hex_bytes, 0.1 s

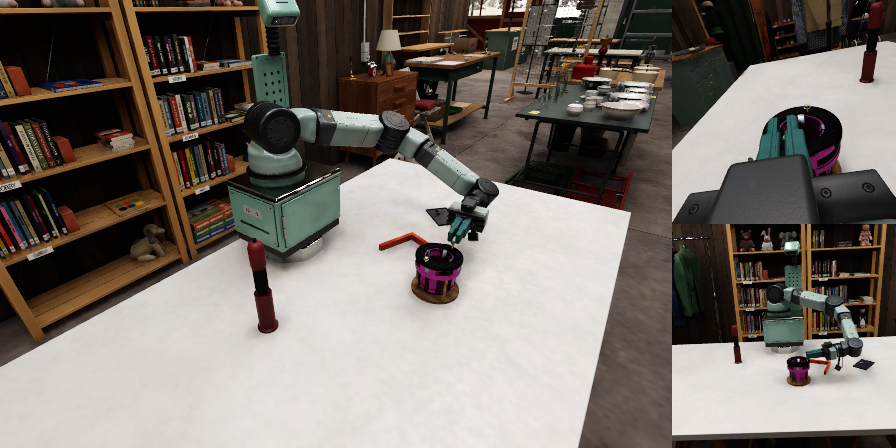R 284 486 777, -56 10 -82, -83 0 56, 8. Camera 628, -1 50 87, 100 3 0

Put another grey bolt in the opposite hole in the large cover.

7EE7FB80A800800800FFC
